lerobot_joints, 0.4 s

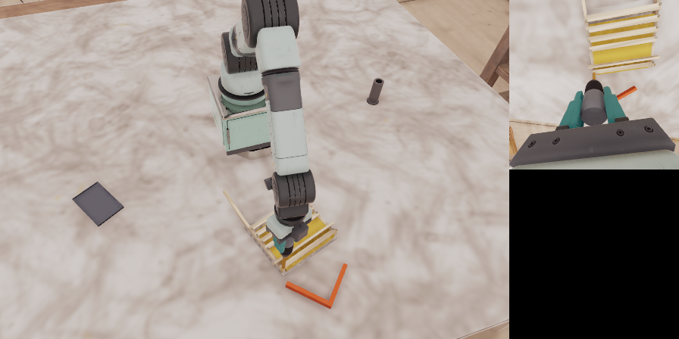R joints 5 42 -1 96 2 43 -28, 516 -77 194, 0 1 -100, -35 94 1, 36. Camera 901 -280 1010, -59 19 -78, 30 95 0
{"j1.pos": 4.6, "j2.pos": 41.6, "j3.pos": -1.4, "j4.pos": 95.5, "j5.pos": 2.3, "j6.pos": 43.1, "j7.pos": -27.9, "grip.pos": 38}

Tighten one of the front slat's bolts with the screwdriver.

{"j1.pos": 4.1, "j2.pos": 41.0, "j3.pos": -1.6, "j4.pos": 95.9, "j5.pos": 2.0, "j6.pos": 42.8, "j7.pos": -27.3, "grip.pos": 0}
